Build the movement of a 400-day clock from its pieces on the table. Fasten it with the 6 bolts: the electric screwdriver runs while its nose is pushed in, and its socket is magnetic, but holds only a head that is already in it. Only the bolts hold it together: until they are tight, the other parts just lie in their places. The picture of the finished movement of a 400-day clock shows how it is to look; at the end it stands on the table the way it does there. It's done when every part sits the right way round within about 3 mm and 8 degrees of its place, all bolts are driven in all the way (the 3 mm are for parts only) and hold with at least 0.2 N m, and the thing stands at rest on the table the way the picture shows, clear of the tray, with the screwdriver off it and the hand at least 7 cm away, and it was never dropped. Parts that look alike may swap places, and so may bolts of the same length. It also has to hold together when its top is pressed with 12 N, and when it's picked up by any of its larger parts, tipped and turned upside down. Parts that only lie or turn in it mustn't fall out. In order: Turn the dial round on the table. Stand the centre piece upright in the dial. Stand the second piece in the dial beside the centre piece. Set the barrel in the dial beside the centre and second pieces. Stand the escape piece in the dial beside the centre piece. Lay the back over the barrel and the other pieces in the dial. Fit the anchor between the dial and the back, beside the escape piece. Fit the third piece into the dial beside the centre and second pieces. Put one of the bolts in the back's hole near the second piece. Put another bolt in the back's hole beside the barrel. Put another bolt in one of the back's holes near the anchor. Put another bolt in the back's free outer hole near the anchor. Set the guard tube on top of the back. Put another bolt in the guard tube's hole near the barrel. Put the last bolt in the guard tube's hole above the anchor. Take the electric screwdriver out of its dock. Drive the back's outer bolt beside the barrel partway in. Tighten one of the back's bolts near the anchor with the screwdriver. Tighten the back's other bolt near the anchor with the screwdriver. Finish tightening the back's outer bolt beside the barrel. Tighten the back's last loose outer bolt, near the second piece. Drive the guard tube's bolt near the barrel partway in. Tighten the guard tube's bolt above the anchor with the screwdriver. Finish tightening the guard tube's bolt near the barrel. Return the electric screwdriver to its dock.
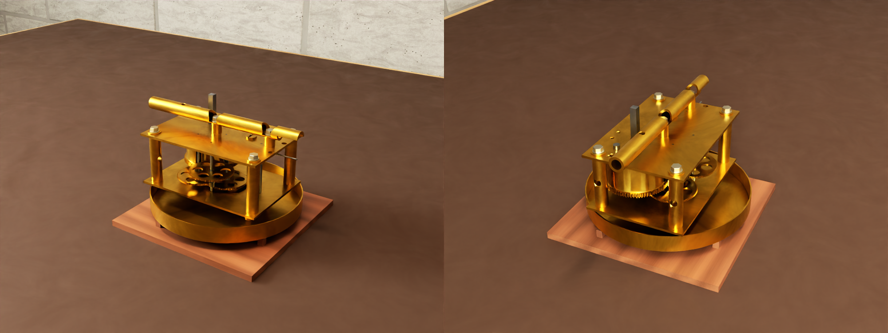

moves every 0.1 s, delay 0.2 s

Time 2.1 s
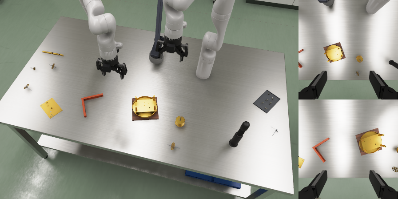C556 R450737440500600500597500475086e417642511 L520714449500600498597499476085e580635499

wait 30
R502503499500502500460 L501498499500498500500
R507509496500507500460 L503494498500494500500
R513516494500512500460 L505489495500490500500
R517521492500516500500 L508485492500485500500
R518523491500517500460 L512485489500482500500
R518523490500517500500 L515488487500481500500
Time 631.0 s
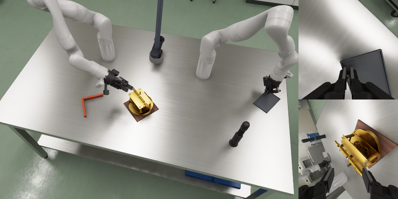C556 R465776450579558483451578538061e374663495 L675805466505600502543499410006e626662450

L491475499502509504500
L487473498503514505500
L484473498504517506500
L483472497504518507500
L482473497504517508500
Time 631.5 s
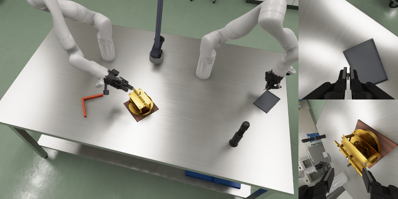C556 R465776450579558483451578538061e374663495 L671792465501600503528503404006e617656453

L481474496503517508500
L478477496503518508500
L477477496502518508500
L476478495502518508500
L476479496501518509500
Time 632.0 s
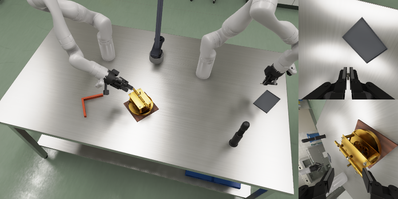C556 R465776450579558483451578538061e374663495 L661779463490599510495510401006e608650458

L475481496501518509500
L475482496500517509500
L474482495500516509500
L473482495500516509500
L473483495500517509500
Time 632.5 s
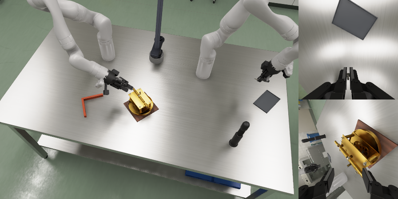C556 R465776450579558483451578538061e374663495 L648769460480597516463508407006e602645465

L473485496499517510500
L472486496499516510500
L471487496498516510500
L470487495498516510500
L470487494498516511500
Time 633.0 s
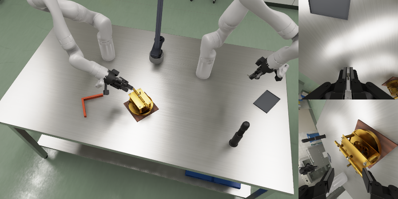C556 R465776450579558483451578538061e374663495 L634760458470593522437498423006e598643470

L470488494497516511500
L470489495497515511500
L470490495497515511500
L470491495496515511500
L469492495496514511500
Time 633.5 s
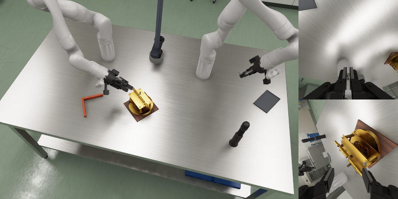C556 R465776450579558483451578538061e374663495 L618754455461588527419481444006e595641473

L469492496496514511500
L469492496495514511500
L469493495495514511500
L469494495495514511500
L469495494494513512500
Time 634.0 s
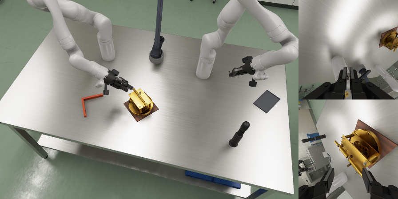C556 R465776450579558483451578538061e374663495 L602750452453582532413461470006e594640475

L469495495494513512500
L469495495494513512500
L471496495494512511500
L474497496494511511500
L474498496494510511500
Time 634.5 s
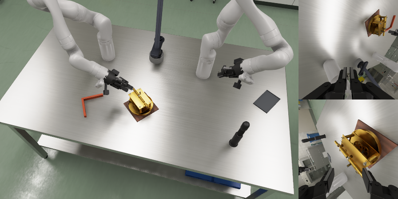C556 R465776450579558483451578538061e374663495 L586747449445575536418442496006e593641474

L471498496494511512500
L469499495493511512500
L469500495492511512500
L470500495492511513500
L470500495492511513500
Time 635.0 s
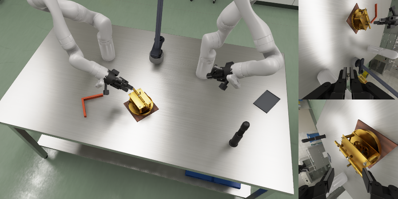C556 R465776450579558483451578538061e374663495 L571746446439568540433428519006e592642471

L469501494492510513500
L468501494491510513500
L468501494491510514500e497505486
L468501495490510514500
L468502494490509514500
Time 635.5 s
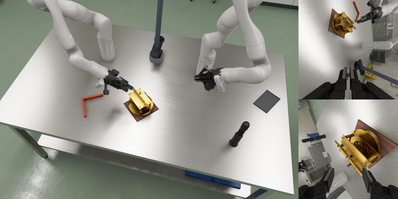C556 R465776450579558483451578538061e374663495 L554746443432559543457420543006e593644465

L469504494491509513500
L470505494491508513500
L471505494490507513500
L471505494490507513500
L471505495490507513500
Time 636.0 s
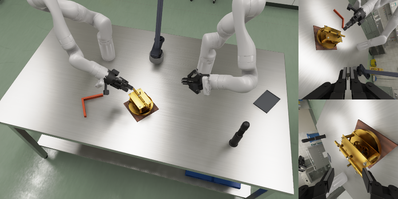C556 R465776450579558483451578538061e374663495 L538748440427550546485422561006e592648456

L470507495490507514500
L471508495489507514500
L471509495489506514500
L470510495489506514500
L470512495489505514500
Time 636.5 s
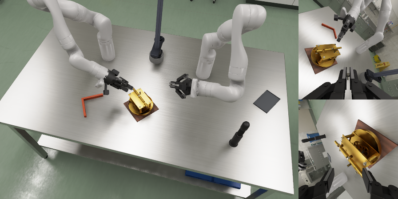C556 R465776450579558483451578538061e374663495 L522751437422540548513435575006e592654446

L471512495488505514500
L472513495488505515500
L472514495489504514500
L474516496489504514500e496528474
L475516496488503514500
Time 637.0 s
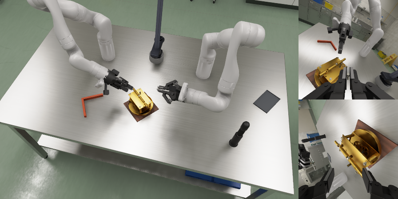C556 R465776450579558483451578538061e374663495 L507758435418530549535458584006e591665433

L476518496488503514500
L477519496489503514500
L480520496490502513500
L483521496491502511500
L488520497493501508500
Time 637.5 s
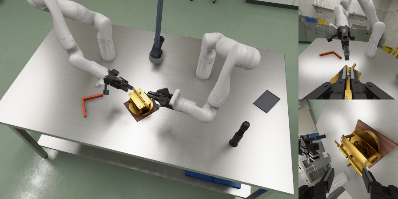C556 R465776450579558483450578538061e374663495 L494767433415519550548487587006e590681419

L494519499
L498516499499499501500
L499512499499500500500
L500508500
L500504500
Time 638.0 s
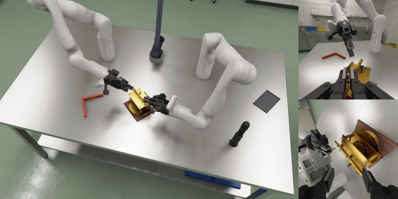C556 R465776450579558483451578538061e374663495 L489776432414515549550499587006e589696411

L500502500
hold
hold
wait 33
Le503502500
hold
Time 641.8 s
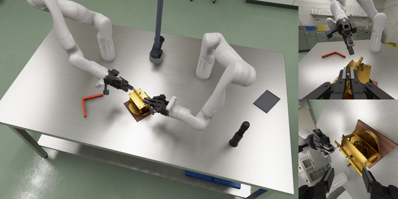C556 R465776450579558483451578538061e374663495 L489778432414515549550499587006e589697410

hold
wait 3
L500501500
L500502500500500499500
L500503500500500498500
L500503500500500497500
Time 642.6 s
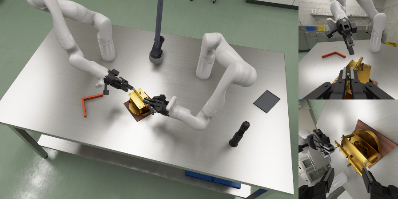C556 R465776450579558483451578538061e374663495 L489778432414515549550499587006e590698410

L500504500
L501503500500500498500
L501502500
hold
L500501500
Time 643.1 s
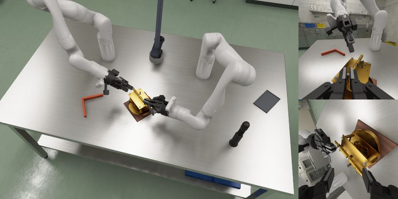C556 R465776450579558483451578538061e374663495 L490780432415518549550497587006e589697410

hold
hold
Le515505499
Le515505499
Le513504499
Le509503500
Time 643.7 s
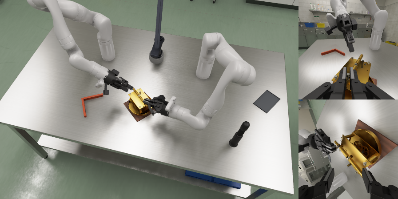C556 R465776450579558483451578538061e374663495 L490780432415519549550497587006e589697410

hold
hold
hold
hold
hold
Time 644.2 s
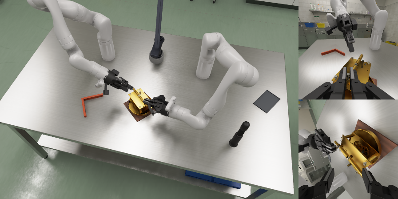C556 R465776450579558483451578538061e374663495 L490780432415519549550497587006e592698410

L500501500
L500504500
hold
hold
hold
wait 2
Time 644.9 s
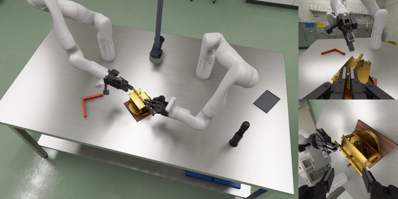C556 R465776450579558483451578538061e374663495 L490781432415518549550497587006e592699409

hold
L500501500
hold
hold
L500501500500500500514
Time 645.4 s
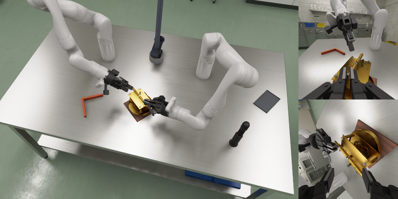C556 R465776450579558483451578538061e374663495 L490781432415519549550497587006e592699409

L500500500500500500507
L500500500
hold
hold
hold
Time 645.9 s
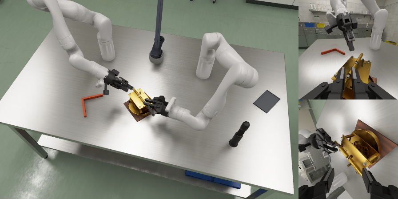C556 R465776450579558483451578538061e374663495 L490781432415518549550497587013e592699409

hold
hold
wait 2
Le523512498
hold
hold
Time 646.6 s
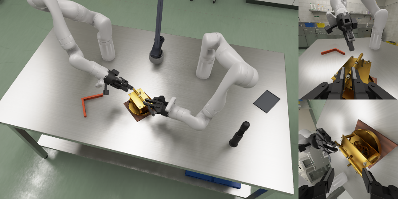C556 R465776450579558483451578538061e374663495 L490781432415519550550497587013e592699409

hold
hold
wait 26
L500499500
L500496500
L501490500
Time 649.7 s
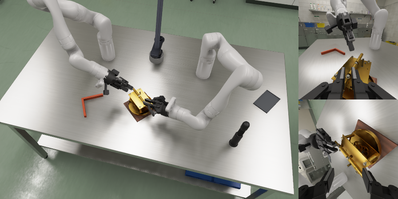C556 R465776450579558483451578538061e374663495 L490781432415519549550497587013e598702409

L503483499499500499540
L511479495497500497540
L522480490495500494540
L534484485493501491540
L542488483491501489523
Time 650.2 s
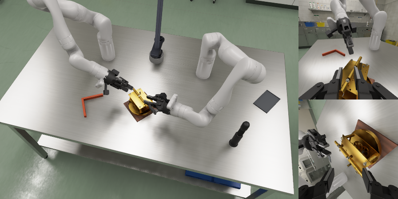C556 R465776450579558483451578538061e374663495 L493774430416522549550498587036e599695412

L545490481489502488500
L546490481489502488500
L546489482490502488500
L547490481490502487500e497468530
L547490481490502487500
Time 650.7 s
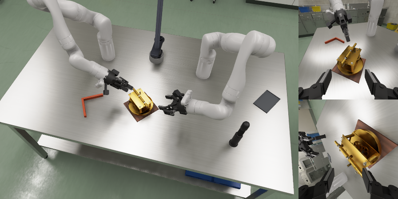C556 R465776450579558483451578538061e373663495 L515768422423547544551503586070e603673427

L548489480490503487500
L549490479490503487500
L549490478489503486500
L550490478489503486500
L550488479490503486500
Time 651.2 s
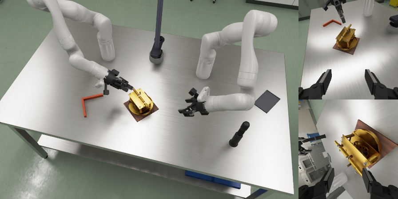C556 R465776450579558483451578538061e373663495 L540762412438570536555506584070e603659442

L550489479490503486500
L550489479490503486500
L549489479491504486500
L548489479491504486500
L547489479491503486500e493493509
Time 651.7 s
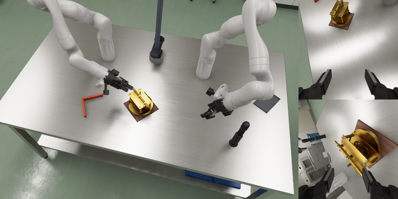C556 R465776450579558483451578538061e374663495 L566756401459588523560507580070e602652452

L547490480491503486500
L546490481491504486500
L547489480491504486500
L547489480491503486500
L546489481492503487500
